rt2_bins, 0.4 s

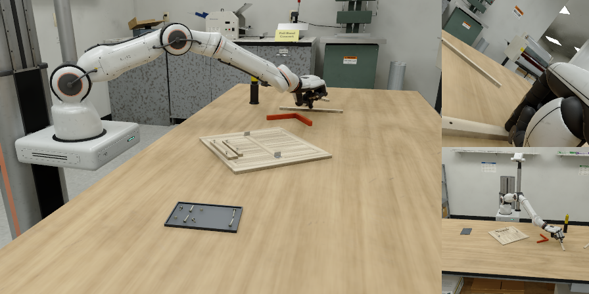R 771 607 786, 25 47 -85, 40 75 53, 0, tips 30 62 114, 24 68 177, 9 61 105, -14 57 94, -31 55 84. Base. Camera 857 -989 1167, -28 90 -34, 96 29 -1

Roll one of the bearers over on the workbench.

0 128 128 125 128 128 128 254 128 128 128 128 127 128 128 128 128 128 128 128 128 128 128 128 128 128
